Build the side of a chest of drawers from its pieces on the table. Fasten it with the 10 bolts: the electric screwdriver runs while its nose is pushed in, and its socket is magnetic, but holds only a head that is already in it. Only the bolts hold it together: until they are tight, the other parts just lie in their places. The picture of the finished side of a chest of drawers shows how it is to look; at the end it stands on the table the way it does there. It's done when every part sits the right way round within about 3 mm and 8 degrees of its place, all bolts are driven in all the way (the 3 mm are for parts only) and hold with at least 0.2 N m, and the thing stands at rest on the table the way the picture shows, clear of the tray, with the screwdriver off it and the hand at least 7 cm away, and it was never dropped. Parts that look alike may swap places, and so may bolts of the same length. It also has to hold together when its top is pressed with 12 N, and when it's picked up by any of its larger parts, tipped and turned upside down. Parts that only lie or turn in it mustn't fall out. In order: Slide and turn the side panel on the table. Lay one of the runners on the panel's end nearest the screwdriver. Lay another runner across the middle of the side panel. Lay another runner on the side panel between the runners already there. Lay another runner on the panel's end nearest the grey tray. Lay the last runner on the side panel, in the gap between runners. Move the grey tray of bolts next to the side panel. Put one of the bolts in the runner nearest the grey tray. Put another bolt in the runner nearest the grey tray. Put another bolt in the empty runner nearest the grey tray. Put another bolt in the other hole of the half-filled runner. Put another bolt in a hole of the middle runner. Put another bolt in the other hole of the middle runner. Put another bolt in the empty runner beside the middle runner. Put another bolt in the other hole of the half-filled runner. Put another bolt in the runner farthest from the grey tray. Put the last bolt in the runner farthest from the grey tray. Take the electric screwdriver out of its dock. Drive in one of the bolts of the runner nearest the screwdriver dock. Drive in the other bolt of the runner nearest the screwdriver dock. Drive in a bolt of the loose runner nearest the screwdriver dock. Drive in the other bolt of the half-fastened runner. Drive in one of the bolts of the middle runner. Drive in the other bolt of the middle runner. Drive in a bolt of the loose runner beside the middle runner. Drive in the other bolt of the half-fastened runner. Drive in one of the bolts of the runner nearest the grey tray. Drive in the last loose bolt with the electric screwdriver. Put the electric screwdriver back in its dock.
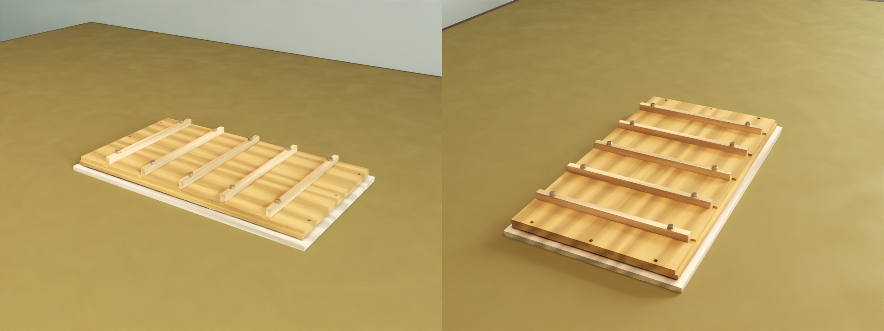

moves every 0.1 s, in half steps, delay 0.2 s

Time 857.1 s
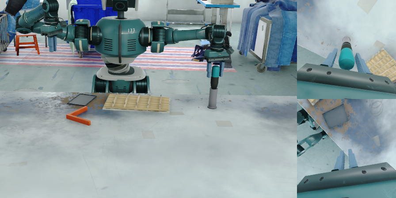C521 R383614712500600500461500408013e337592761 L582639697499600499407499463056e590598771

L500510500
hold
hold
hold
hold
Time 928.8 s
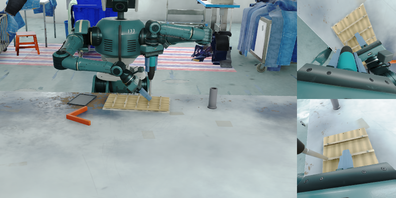C521 R504668697574567495493500400000e393627720 L504637714499600499423499436037e572596745

L500508500
L500508500
hold
L500508500
hold
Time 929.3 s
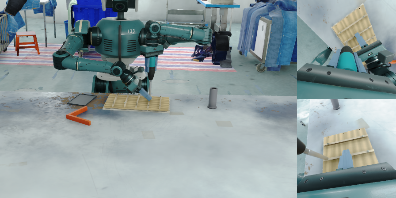C521 R504668697574567495493500400000e393627720 L504637714499600499423499436037e572597745

L500510498
hold
hold
L500508500
hold
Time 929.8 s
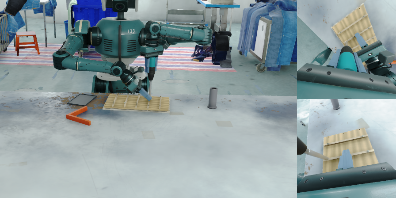C521 R504668697574567495493500400000e393627720 L504637714499600499423499436037e572597745

L500510500
R500508500
hold
hold
hold
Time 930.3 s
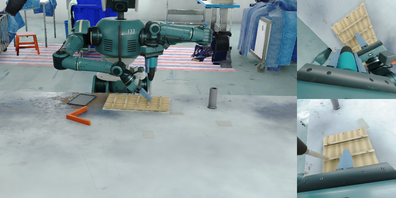C521 R504668697574567495493500400000e393627720 L504638714499600499423499436037e572597745

L500510498
hold
hold
hold
hold
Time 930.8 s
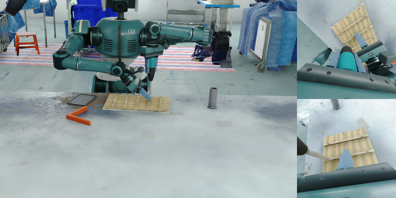C521 R504668697574567495493500400000e393627720 L504638714499600499423499436037e572597745

hold
L500510500
hold
hold
hold
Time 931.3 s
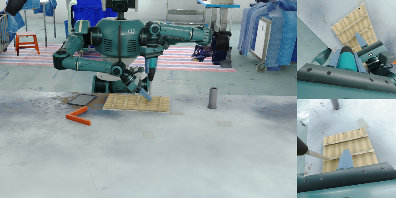C521 R504668697574567495493500400000e393627720 L504638714500600499423499436037e572597745

hold
L500510498
hold
hold
hold
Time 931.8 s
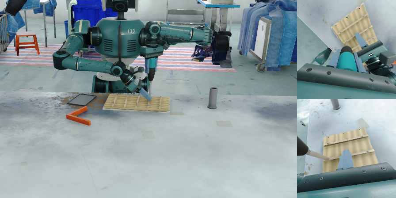C521 R504668697574567495493500400000e393627720 L504638714499600499423499436037e572597745

hold
hold
L500510500
hold
hold
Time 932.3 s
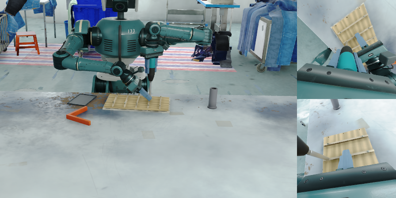C521 R504668697574567495493500400000e393627720 L504639714500600499423499436037e572597745

hold
L500510498
hold
hold
hold
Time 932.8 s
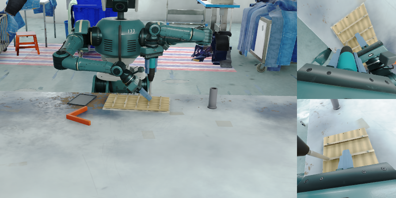C521 R504668697574567495493500400000e393627720 L504639714499600499423499436037e572597745

hold
L500510500
hold
hold
hold
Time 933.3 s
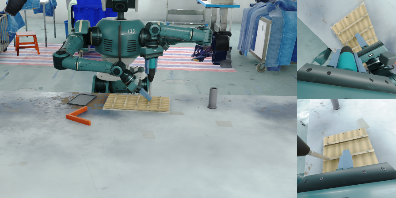C521 R504668697574567495493500400000e393627720 L504639714500600499424499435037e572598745

R500510500
hold
hold
hold
Le482618468
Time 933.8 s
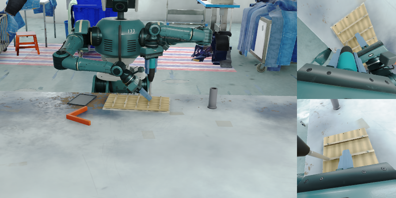C521 R504668697574567495493500400000e393627720 L504639714500600499423499436037e572598745

R498508500
hold
hold
hold
hold
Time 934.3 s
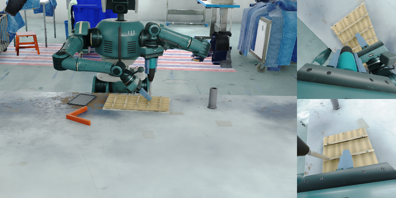C521 R504668697574567495493500400000e393628720 L504639714499600499423499436037e570612741

R500510500
hold
hold
hold
hold
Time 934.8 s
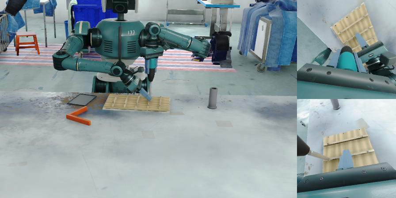C521 R504668697574567495493500400000e393628720 L504639714499600499423499436037e570612741

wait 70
L500506498
L500504498e504492503
L500498500
L500494500e503482505
L500492500
L500490500e503482505
L500486500
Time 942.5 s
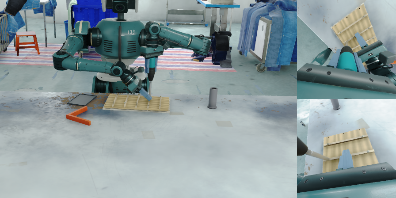C521 R504668697574567495493500400000e393629720 L504638714499600499423499436037e570609741

L500486498e501478504
R500506502 L500488498
R500504502 L500488500e501480504
R498496500 L500488500
R492488500 L500488500e501480504
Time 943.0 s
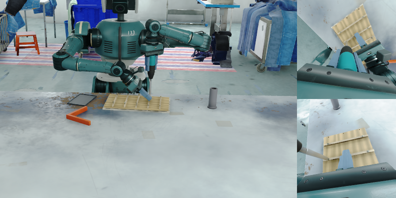C521 R504668697574568495493500400000e393628720 L504635714499600499423499436037e570603742

R477484502 L494488501
R461486503 L483488503e491478496
R451494503 L469492504e481472492
R451500503 L458492504
R461504503 L454492505
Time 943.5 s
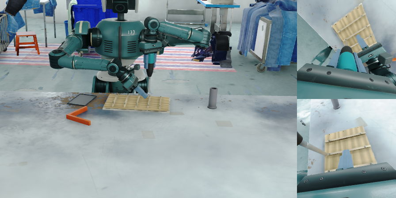C521 R495665698573568495493500400000e385627721 L499632714499600499423499436037e568598742

R477508502 L452492507
R492508500 L460494507
R498504500 L475496503
L487496502502498500500
hold
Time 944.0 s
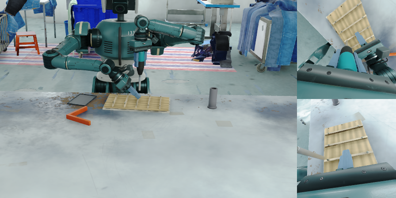C521 R490666698573568495493500400000e380628722 L489631716499600499423499436037e560595736

L500498500500500500500
hold
hold
hold
hold
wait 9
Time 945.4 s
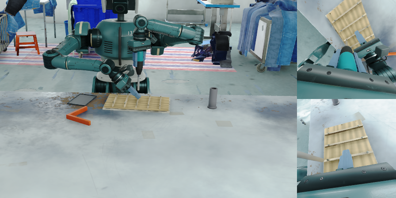C521 R490666698573568495493500400000e380628722 L489631716499600500424499435037e560595736

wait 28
R498504502
R496506501
R498508500
R500506500
R500508500
R500508500
R498510500
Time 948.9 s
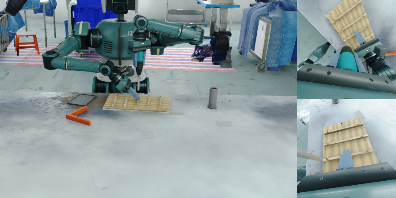C521 R490668698573568495493500400000e380629723 L489631716499600500424499435037e560595736

hold
hold
hold
L500498500
hold
